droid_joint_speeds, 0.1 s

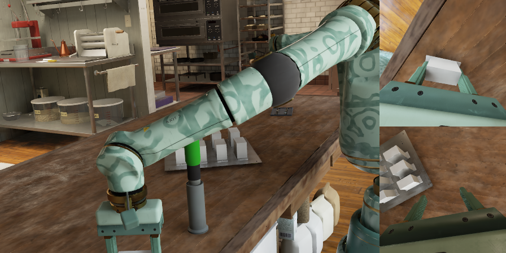R joints 79 63 -82 112 85 -74 -125, 528 -277 155, 41 14 -90, 33 -94 0, 81. L joints 50 76 -64 47 119 -79 -73, 356 709 40, 0 0 -100, 88 47 0, 66. Torso joints 307. Base. Camera -123 1244 476, 52 -82 -25, -85 -52 -7

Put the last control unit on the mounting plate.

[0.00, 0.00, 0.00, -0.01, 0.00, 0.00, 0.00, 0.27, 0.06, 0.12, 0.03, 0.17, 0.00, -0.13, 0.14, 0.49, 0.000, 0.000, 0.000, 0.00]
